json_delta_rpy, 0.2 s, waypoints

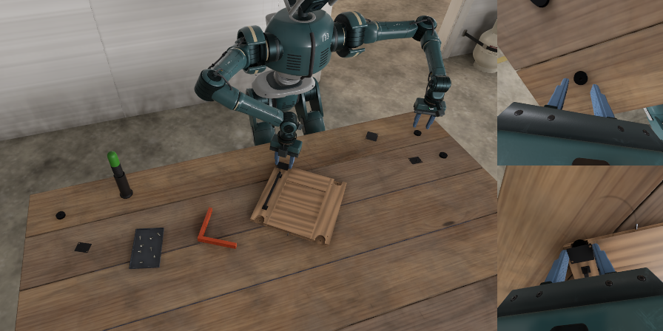R 395 -186 795, -1 0 -100, 64 77 -1, 45. L 371 451 811, 0 1 -100, -50 -87 0, 42. Base. Camera 1299 -617 1847, -65 21 -73, 30 95 0

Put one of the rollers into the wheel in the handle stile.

{"right": {"position": {"x": 0.0, "y": 0.0, "z": -1.9}, "grip": 0.31}, "left": {"rotation": {"roll": 0.1, "pitch": 0.0, "yaw": 0.0}}, "base": {"forward": -0.2, "left": -0.1, "turn_left": 0.0}}
